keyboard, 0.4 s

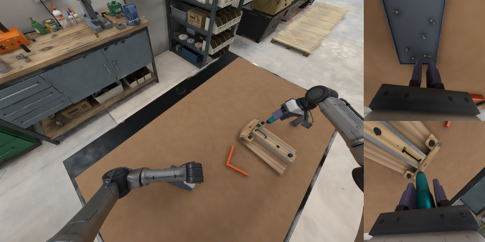R 515 546 348, -33 94 4, -94 -33 -3, 39. L 52 723 67, 0 100 0, 48 0 88, 14. Base. Head 0 60. Camera 766, 0 86 50, 100 0 0

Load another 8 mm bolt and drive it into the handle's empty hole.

R> d11 r4 s1 j3 x39 B 0 0 -0.1
